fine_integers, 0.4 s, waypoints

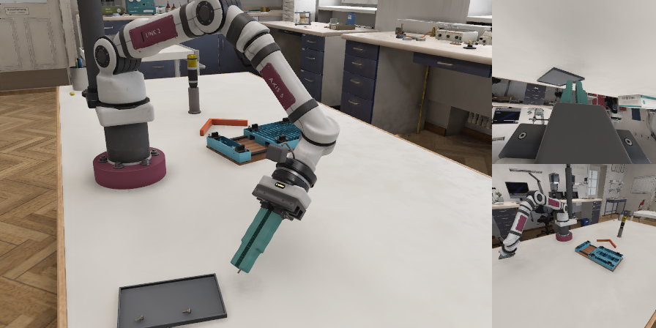R 96 -501 804, -70 -33 -64, 43 -90 0, 6. Camera -106 -1009 1186, 35 86 -38, 93 -38 0
9562,-50055,80376,26254,5907,-12319,604

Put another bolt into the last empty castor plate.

24169,-46006,81364,25813,9194,-9616,385
